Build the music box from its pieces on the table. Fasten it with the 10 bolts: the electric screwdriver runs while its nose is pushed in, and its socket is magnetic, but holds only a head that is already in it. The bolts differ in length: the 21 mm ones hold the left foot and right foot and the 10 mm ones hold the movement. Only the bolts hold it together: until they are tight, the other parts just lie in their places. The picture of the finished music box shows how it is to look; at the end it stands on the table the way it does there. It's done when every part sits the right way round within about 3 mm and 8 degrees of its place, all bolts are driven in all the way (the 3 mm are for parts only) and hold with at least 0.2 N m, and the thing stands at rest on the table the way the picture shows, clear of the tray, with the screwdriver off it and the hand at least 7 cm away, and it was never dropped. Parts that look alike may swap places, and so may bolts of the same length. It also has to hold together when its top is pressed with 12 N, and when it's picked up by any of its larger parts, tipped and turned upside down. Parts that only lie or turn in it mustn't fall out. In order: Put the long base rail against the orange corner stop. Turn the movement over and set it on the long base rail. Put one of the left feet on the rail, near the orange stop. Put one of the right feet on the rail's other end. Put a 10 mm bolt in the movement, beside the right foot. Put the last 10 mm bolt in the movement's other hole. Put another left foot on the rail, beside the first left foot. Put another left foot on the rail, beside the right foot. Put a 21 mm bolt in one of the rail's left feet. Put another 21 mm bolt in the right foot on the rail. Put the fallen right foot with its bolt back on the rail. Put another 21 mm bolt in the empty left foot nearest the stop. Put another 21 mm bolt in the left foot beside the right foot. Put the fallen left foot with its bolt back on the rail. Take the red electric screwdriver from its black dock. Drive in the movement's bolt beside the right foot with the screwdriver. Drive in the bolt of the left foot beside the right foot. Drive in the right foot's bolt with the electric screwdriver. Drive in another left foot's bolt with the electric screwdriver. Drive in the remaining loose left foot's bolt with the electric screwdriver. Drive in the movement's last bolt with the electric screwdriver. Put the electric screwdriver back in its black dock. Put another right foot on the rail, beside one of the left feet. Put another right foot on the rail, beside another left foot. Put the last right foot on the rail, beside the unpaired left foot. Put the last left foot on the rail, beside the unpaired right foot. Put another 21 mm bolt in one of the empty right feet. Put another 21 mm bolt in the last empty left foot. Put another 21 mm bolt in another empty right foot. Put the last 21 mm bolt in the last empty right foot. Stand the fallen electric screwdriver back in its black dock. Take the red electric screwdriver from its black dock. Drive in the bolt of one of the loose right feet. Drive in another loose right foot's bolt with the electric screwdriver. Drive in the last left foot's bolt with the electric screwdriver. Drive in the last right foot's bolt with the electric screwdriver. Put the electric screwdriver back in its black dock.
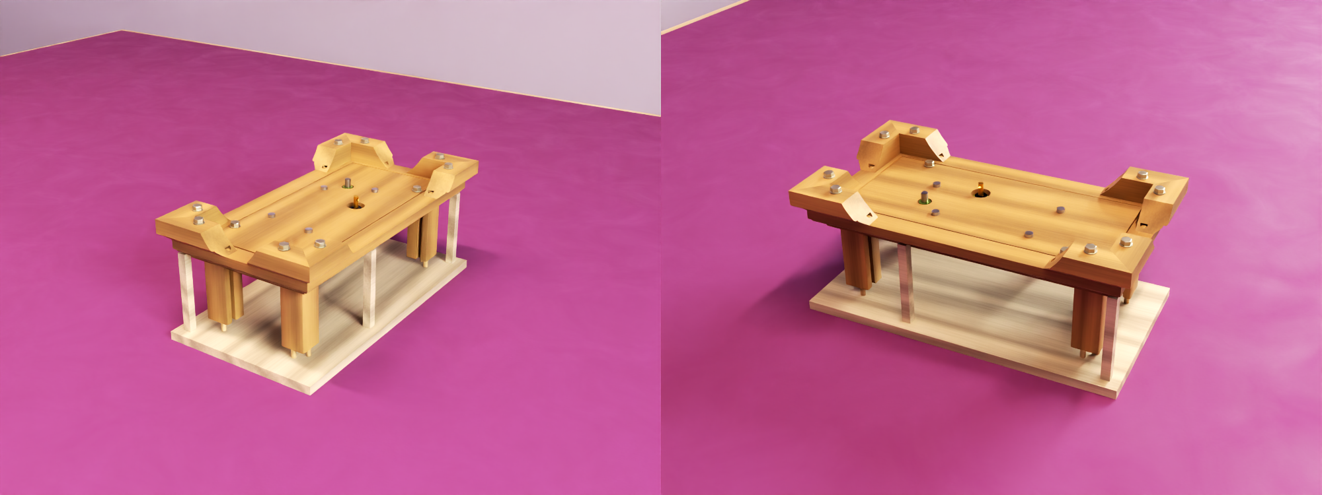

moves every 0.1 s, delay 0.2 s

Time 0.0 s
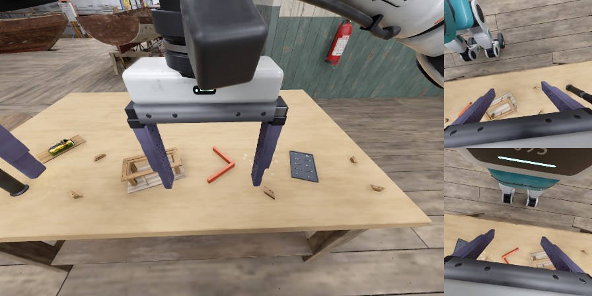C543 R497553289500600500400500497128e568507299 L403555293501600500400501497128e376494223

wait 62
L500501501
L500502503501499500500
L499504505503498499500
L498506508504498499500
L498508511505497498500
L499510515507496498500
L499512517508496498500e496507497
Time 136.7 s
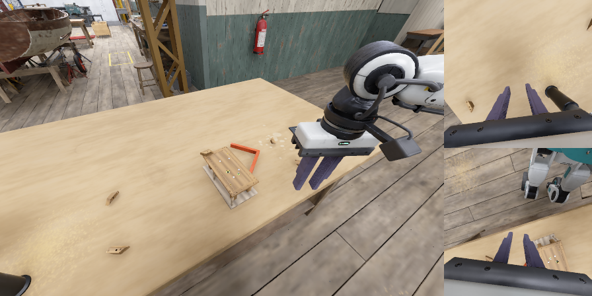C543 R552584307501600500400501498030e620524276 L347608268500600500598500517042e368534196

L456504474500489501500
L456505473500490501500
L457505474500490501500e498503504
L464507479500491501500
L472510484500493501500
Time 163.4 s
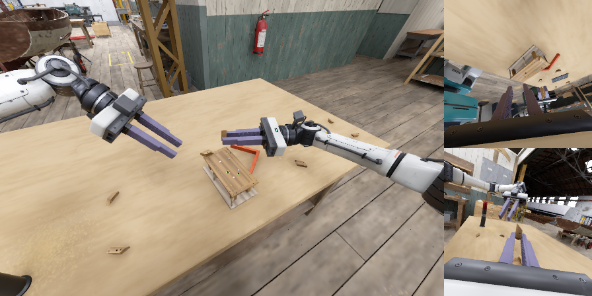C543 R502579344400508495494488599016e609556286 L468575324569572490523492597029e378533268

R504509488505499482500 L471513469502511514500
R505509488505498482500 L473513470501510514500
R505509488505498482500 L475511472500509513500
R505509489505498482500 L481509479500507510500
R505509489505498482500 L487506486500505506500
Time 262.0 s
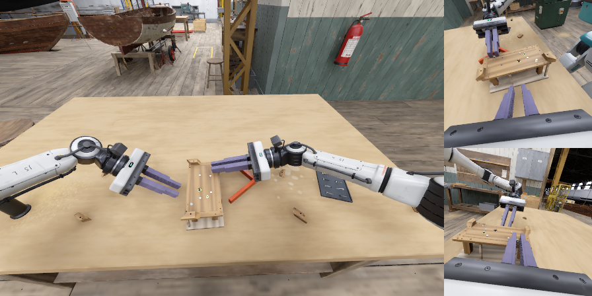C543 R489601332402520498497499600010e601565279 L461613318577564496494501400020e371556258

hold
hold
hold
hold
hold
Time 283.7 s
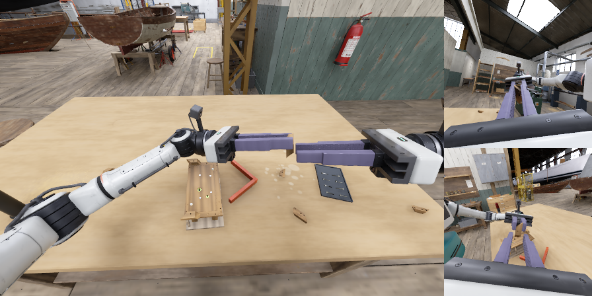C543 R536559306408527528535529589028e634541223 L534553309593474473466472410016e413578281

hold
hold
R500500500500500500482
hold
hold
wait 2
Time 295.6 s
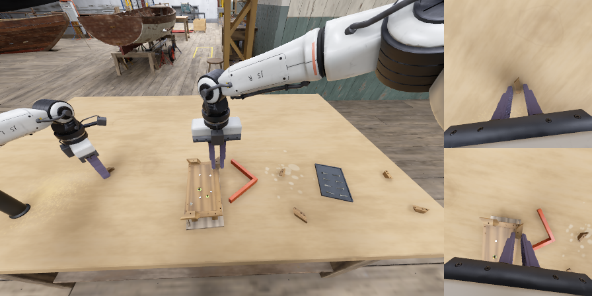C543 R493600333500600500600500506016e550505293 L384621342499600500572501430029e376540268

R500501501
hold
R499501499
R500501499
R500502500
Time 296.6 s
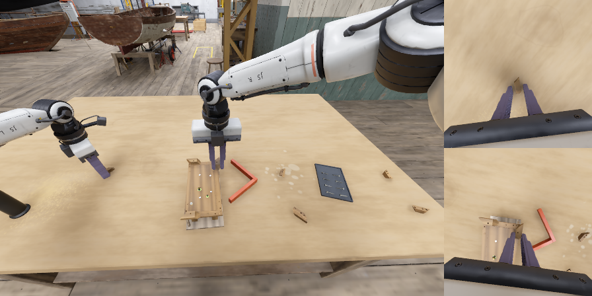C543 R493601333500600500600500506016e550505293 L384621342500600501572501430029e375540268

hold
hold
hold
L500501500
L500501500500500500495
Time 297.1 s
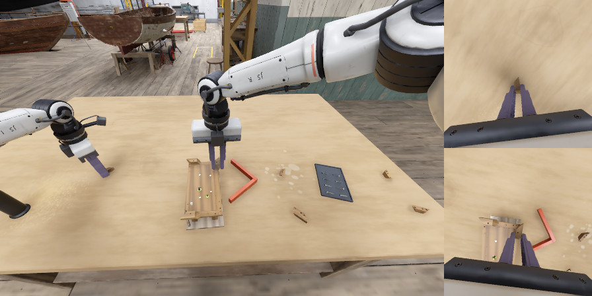C543 R493601333500600500600500506016e550505293 L384620342500600500572501430014e375540268

hold
hold
hold
hold
hold
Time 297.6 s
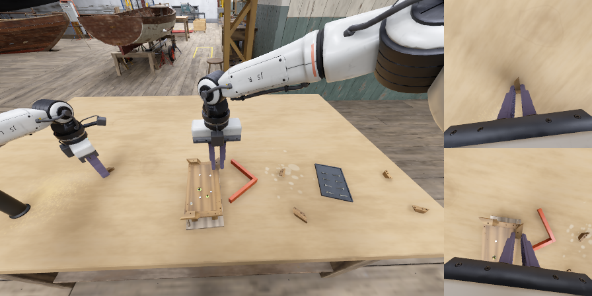C543 R493601333500600500600500506016e550505293 L384621342500600501572501430014e375540268

hold
hold
hold
hold
hold
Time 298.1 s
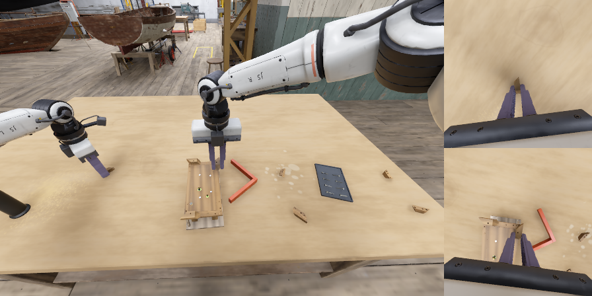C543 R493601333500600500600500506016e550505293 L384621342500600501572501430014e375540268

hold
hold
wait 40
R500501500500500500515
R500501500500500500509
hold
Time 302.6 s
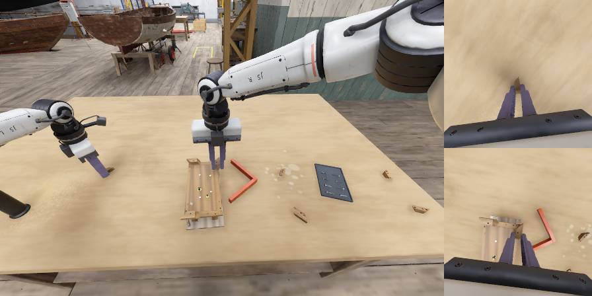C543 R493601333500600500600500506016e550505293 L384621342500600501572501430014e375540268

hold
hold
hold
L500500500
R500499500 L500497500
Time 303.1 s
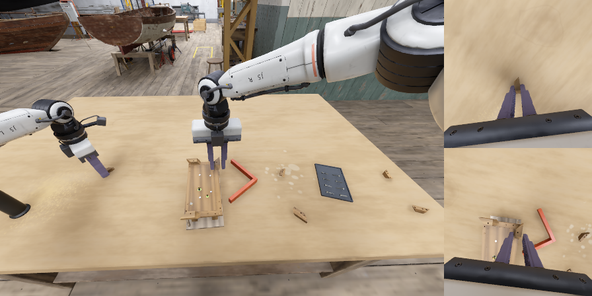C543 R493601333500600500600500506025e550505293 L384621342500600501572501430014e375540268

R500496500 L500494500
R500488500500499500500 L501488500500501500500
R500481500500498500503 L503484499499502499500
R498479498499495501500 L506484496498505497500
R496481494498491502500 L510487494497509495500
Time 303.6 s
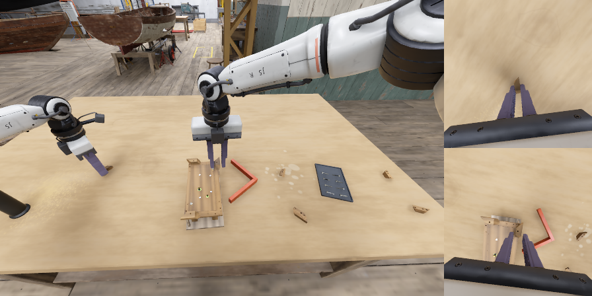C543 R494596333500600500600500508025e550503292 L385616341500600500571500429014e375539268

R495486492498487503500 L514491491497512494500
R495492491498484503500 L518494489496514492500e500496500
R495495491498483503500 L520495488496515491500
R494495490498482504500 L520496488496516491500
R494495490498482504500 L519496488497516491500
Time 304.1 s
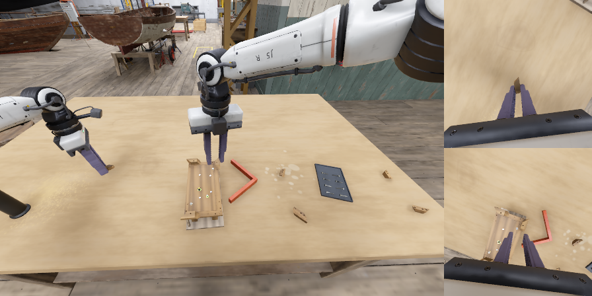C543 R491590329495600496594506532028e554502292 L393611336512599493552487415014e375537268

R493495490498482504500 L519495488498515490500
R493495489498483505500 L519495488498514489500
R494495489498483505500 L519496488498515490500
R494495490499483505500 L519495488499515490500
R493495490499482505500 L519494488499514489500
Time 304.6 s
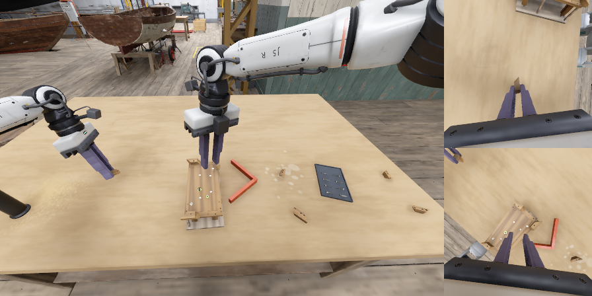C543 R488587323489599491577514562028e558504293 L403609330526595483522477405014e375539267

R494495490499482505500 L519495488499514488500
R494495490499483506500 L519495488500514488500
R494495490499483506500 L519495489501514488500
R494494490500483506500 L519494488501514488500
R494495490500483506500 L519494488501513488500
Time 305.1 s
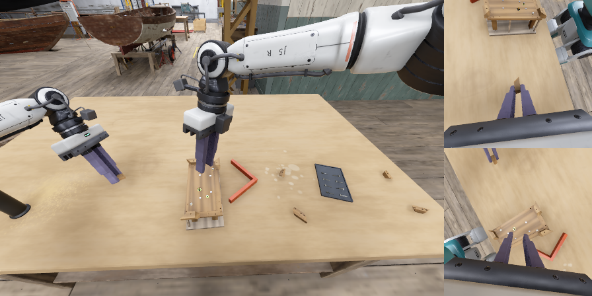C543 R484584318483597485551522583028e561507294 L414606323540588474490476404014e375541267

R494495490500483506500 L518494488502513488500
R494495490500483506500 L518495488502512487500
R494495490500484507500 L518494489502512487500
R494495490501484507500 L519494489503512487500
R493494491501483507500 L520494488503512486500
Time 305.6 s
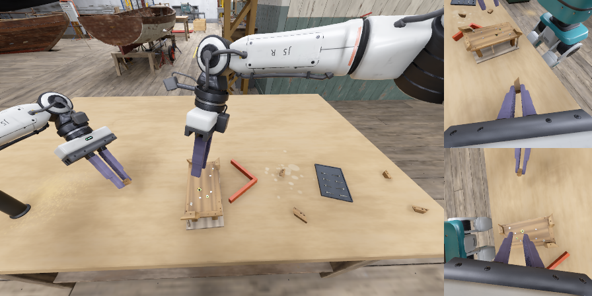C543 R481581313477595479519526595028e563510295 L424603317552578465462485409014e375544267

R493494490501483507500 L519494488503511486500
R493495490501484508500e503503501 L518494489504511486500
R494495490502484508500 L518494488504510486500
R494495490502484508500 L518493489504510485500
R494495490502484508500 L518494489505510485500
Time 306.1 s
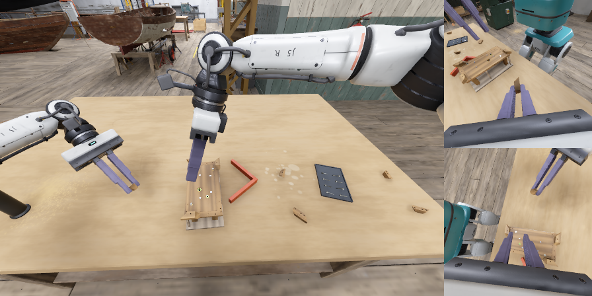C543 R477578307472592474484522596028e565513295 L434599310563565458442504419014e375548266

R495495490502484508500 L518494489505509485500
R494494490502484508500 L518494489505508485500e500505498
R493495490502484509500 L518493489506508485500
R493495490503484509500 L518493489506508485500
R494494490503485509500 L518494489506507485500
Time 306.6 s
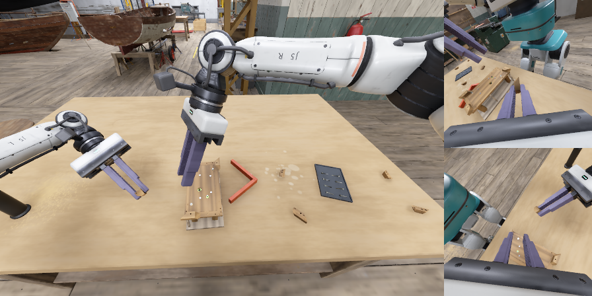C543 R474575302466589468453513587028e566517297 L444596304572551452433529432014e375552265

R494494490503485509500 L518493489506507484500
R494494490503485509500 L518493489507506484500
R494495490503485509500 L518493489507506484500
R494495490504485510500 L517492489506505484500
R494497490503487509500 L517493489507504484500
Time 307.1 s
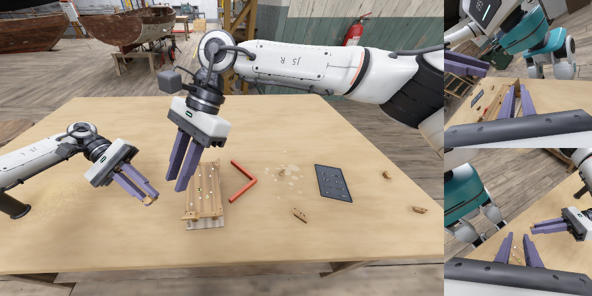C543 R470572297461585463429498570028e567522297 L454592298578534447438557446014e376558264

R493501490503490507500 L517493490507504484500
R492507490502493505500 L516493490507504485500
R492511491501496502500 L514494491506503486500
R494510494 L511496493505502490500
R495508496 L507497495503501493500e500502500
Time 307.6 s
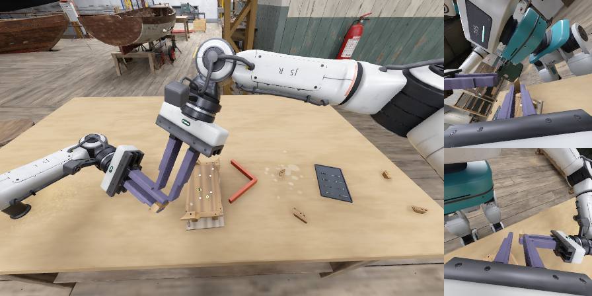C543 R466574291458582461419486556028e566526298 L463589292581518445455579458014e377564262

R498504498 L504498498
hold
R500500500500500501500 L500500500
hold
hold
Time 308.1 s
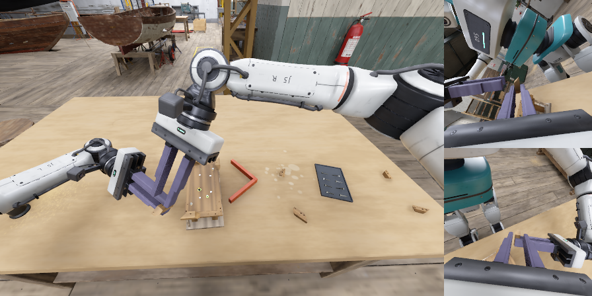C543 R465576290458582460418486556028e566527299 L465587291582514444459582461014e377564262

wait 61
R500501500
R499503499
R498505497500500499500e497498500
R497507496
R495508496
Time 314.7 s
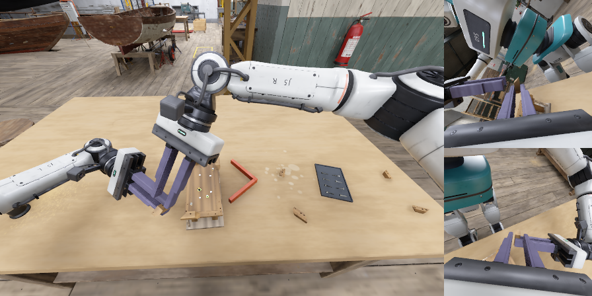C543 R465577290458582460418486556028e565527299 L465587291582514444459582461014e377564262

R495510496499499500500
R496509496
R497507497500500500500
R497505498
R498503498
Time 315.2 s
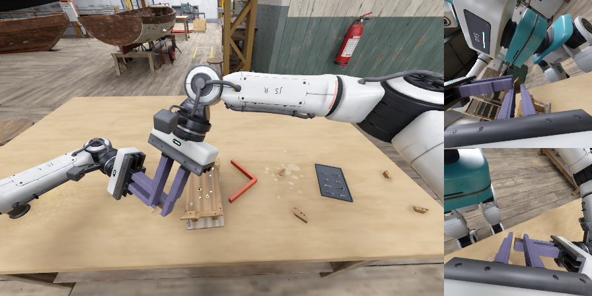C543 R462582288459582459418486555028e563529299 L465587291582514444459582461014e377564262

hold
hold
R500500501500500500482
hold
hold
hold
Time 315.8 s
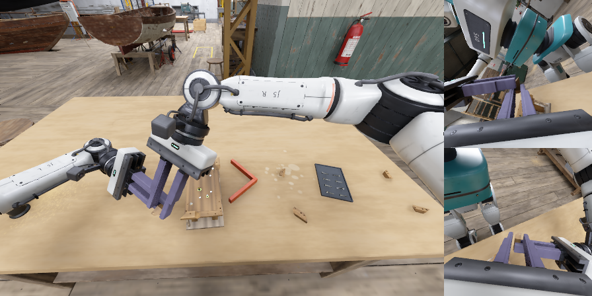C543 R462582287459582460418486556028e563529299 L465587291582514444459582461014e377564262

hold
R500500500
hold
R500500500500500500494
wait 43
L500500500501500500514
L500500500501500500513
hold
hold
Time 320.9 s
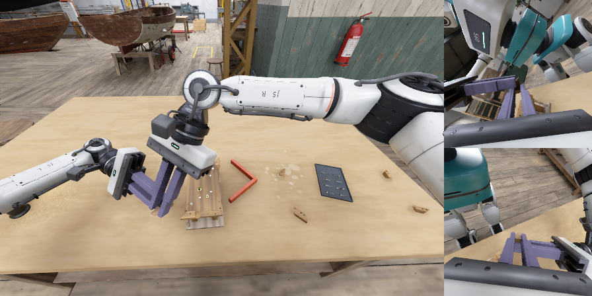C543 R462583287459582460418486555017e563529299 L465587291582514444459583461014e377564262

hold
hold
L499500500
L497500502
L494499504
L489497508
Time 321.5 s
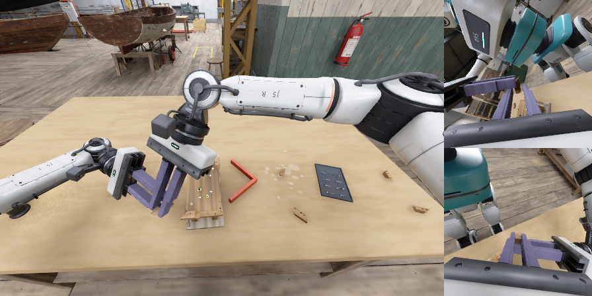C543 R462583287459582459418486555017e563529299 L465587291582514444459583461027e377564262

L483496512499500501503
L480495513499500503500
R501500500500501499500 L480494511499499506500
R503501500500502498500 L484493506498498510500
R505503501501504496500 L489492501497497513500
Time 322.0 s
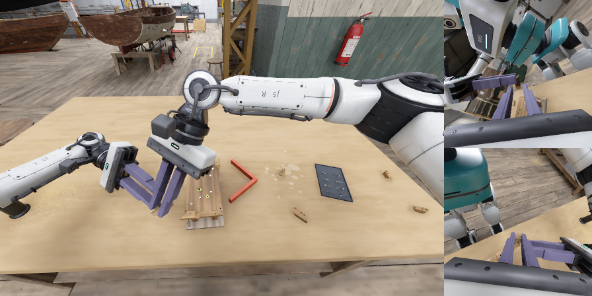C543 R462583287459582460418487556017e563529299 L457585296582516445457581460027e377561263

R508505503501508493500 L494492497497496516500
R511506503501511490500 L496492495497496517500
R513506503502512489500 L497491494496495517500
R514507503502513488500 L497491494496494517500e491480492
R515507503502514488500 L496491495497494516500
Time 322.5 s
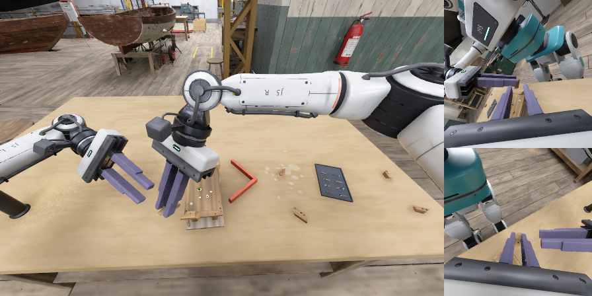C543 R466585288465587466425496566017e564523298 L452581296578536449439564453030e371552260

R515507503503514489500 L495491495498493516500
R514507503503514489500 L495492495498492516500
R514506504503514489500 L496491496498492516500
R515506504504514490500 L496491496498492516500
R515506503504514491500 L496490495498492515500
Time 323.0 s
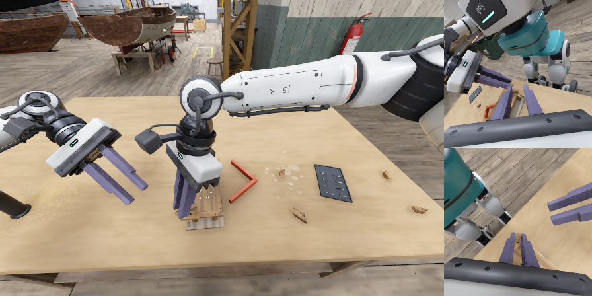C543 R474589290477595478446506584017e563515296 L450577293570557457430541441030e368544256

R515506503504515491500e495481493 L495490495498491515500
R514506503505515491500 L495491496499490515500
R514506504506515491500 L495490496499490514500
R514506504505514492500 L495490496499489514500
R513508503505513493500 L495490496500489514500
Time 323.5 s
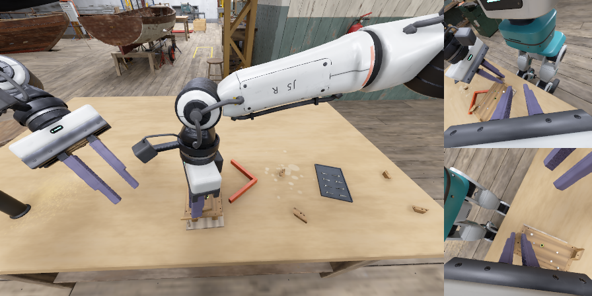C543 R482592291490599491473506596017e560505293 L447571291557575467433519428030e366537254

R511509502504510495500 L495490496501489514500e500486499
R507510501503507496500 L495491496501489512500
R504511501502504498500 L495492497500490510500
R501509500 L496494498500493508500
R500506500 L499496498500496505500
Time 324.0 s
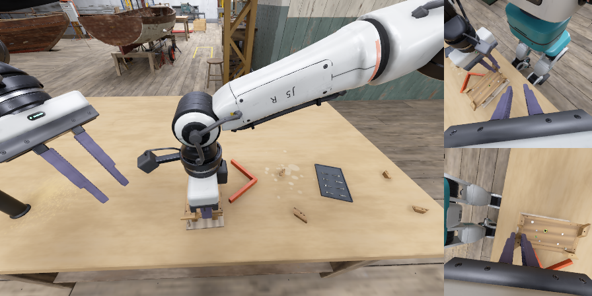C543 R487597293499600500492500600017e557502292 L444566289542588478447504415030e366531254

hold
hold
hold
R500500500
hold
hold
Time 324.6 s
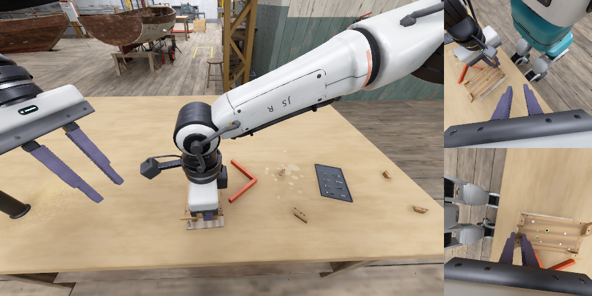C543 R488599293499600500493500600017e557503292 L444564288538590480451501413030e367530254

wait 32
R501500500
R501501500
R502501501
R503502501
hold
R502501500
R501501501
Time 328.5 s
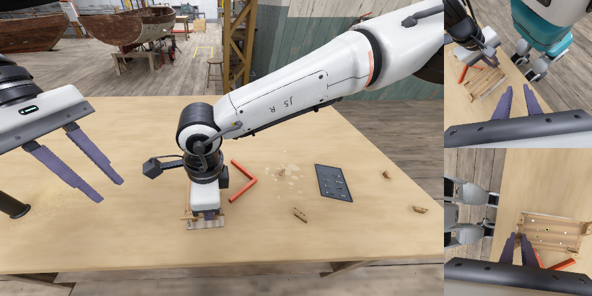C543 R489600293499600500493500600017e558503292 L444564288538590480451501413030e367530254

R500502501
hold
R499501499
R500500499
R501501499
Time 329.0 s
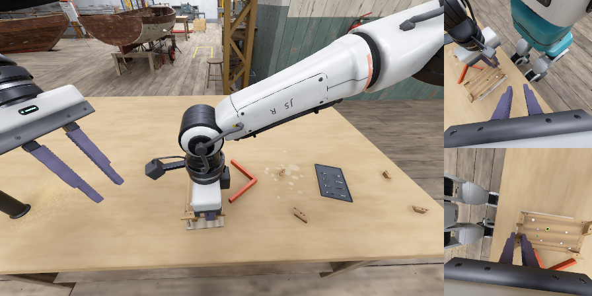C543 R489600293499600500493500600017e558503292 L444564288538590480451501413030e367530254

R501501501
hold
hold
R500501500
hold
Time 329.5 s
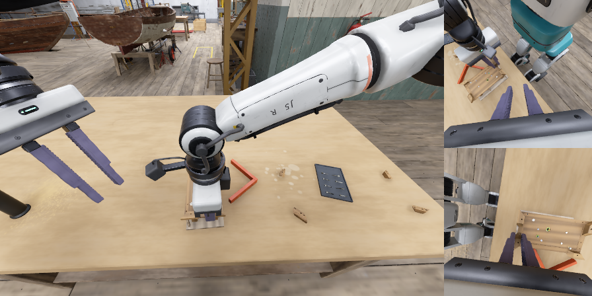C543 R489601293499600500493500600017e558504292 L444564288538590480451501413030e367530254

R500502500
hold
hold
hold
hold
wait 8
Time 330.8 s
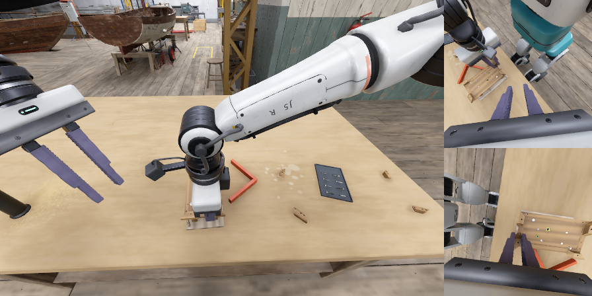C543 R489601293499600500493500600017e558504292 L444564288538590480451501413030e367530254

hold
hold
hold
hold
hold
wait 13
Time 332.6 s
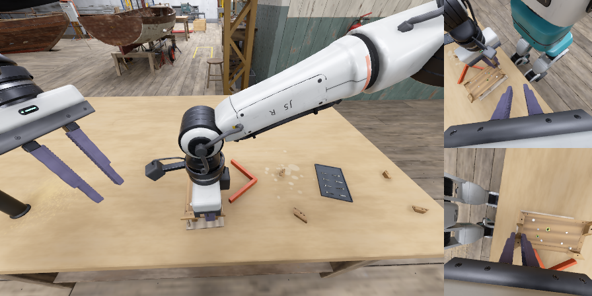C543 R489601293499600500493500600017e558504292 L444564288538590480451501413030e367530254

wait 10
R500502500500500500515
R500502500500500500509
hold
hold
hold
hold
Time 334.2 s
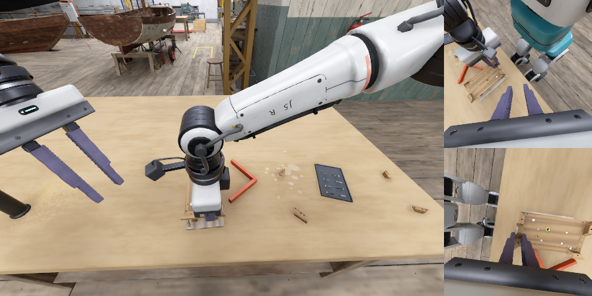C543 R489601293499600500493500600025e558504293 L444564288538590480451501413030e367530254

L500501501500500500490
R500498500 L502506505500498499500
R500494500 L506512510500496496500
R502487501 L510520517499492493500
R506483502 L514527524498489490500
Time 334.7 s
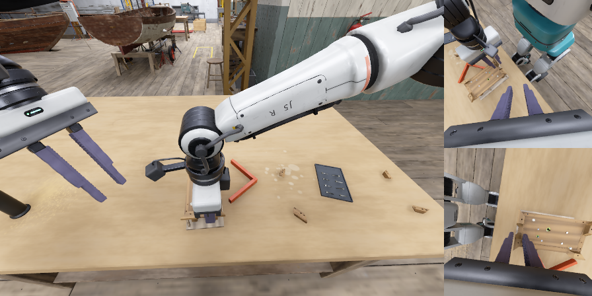C543 R489600293499600500493500600026e558503292 L445567290540589481454502411024e366531254

R516484505500501500500 L516531528498488489500
R526489509500502500500 L517533529498487488500
R535498512499504500500 L517535531498487487500
R542505515499504499500e537501493 L517536532497487487500e503515504
R546509516500504499500 L516535530497488488500
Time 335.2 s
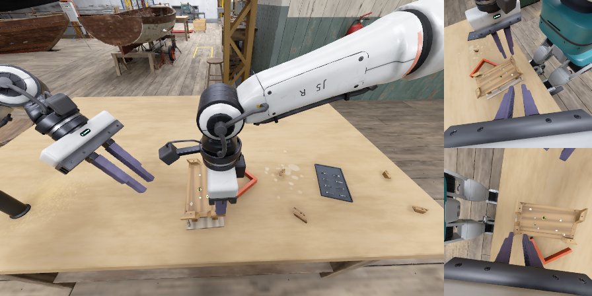C543 R500594297499600500496500600026e570501290 L453584305562578488475504403020e366540254

R547510517500504500500 L514534527497490489500
R547510516500504500500 L511534520498492491500
R547510516500504499500 L507533514499494494500
R547510516500504499500e533507485 L503531507
R547510517500504499500 L501528502500499499500
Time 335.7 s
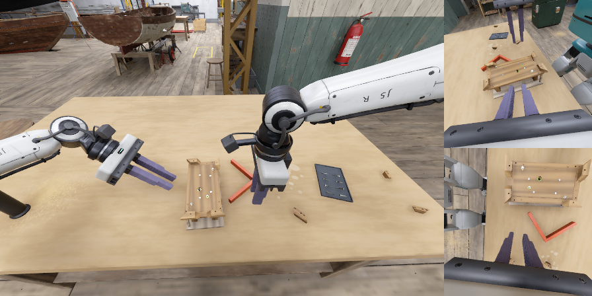C543 R525599305499600500504500600026e593505283 L460603317576565495492501400020e369550258

R546509517500504499500 L500520500
R546509517500505499500e530518483 L500512501
R546509517501505499500 L500506501
R546509517500504499500e526520483 L500502500
R545508517500504499500e524523483
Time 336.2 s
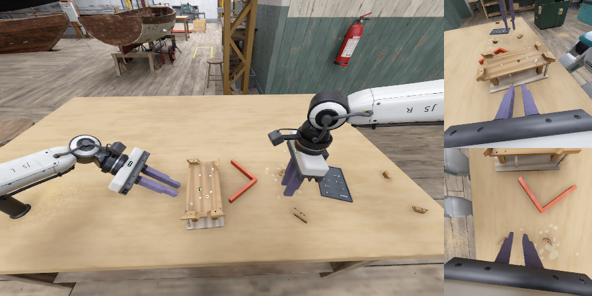C543 R551604314499600500512500599026e610513273 L461613318577564495493501400020e371554258

R546509517500504499500
R547510516500504499500
R546509516501504500500
R546510516501504500500
R545509517500504499500
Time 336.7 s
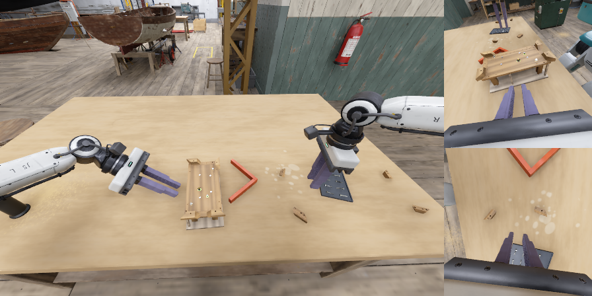C543 R576609323499600500520500598026e620522265 L460612318577564496493501400020e371553258

R543509516500504499500
R538507514500504499500
R528505510
R517503506501501499500
R508502503501501500500
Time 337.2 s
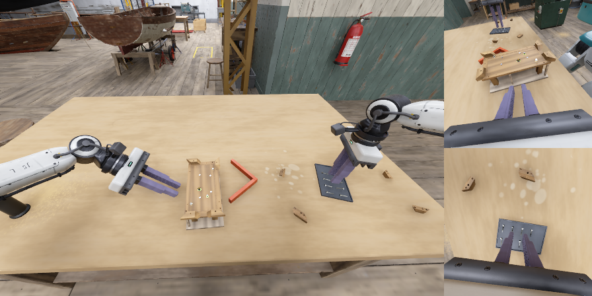C543 R598613330499600499526501597026e622526263 L460612318577564496493501400020e371553258

hold
hold
hold
hold
hold
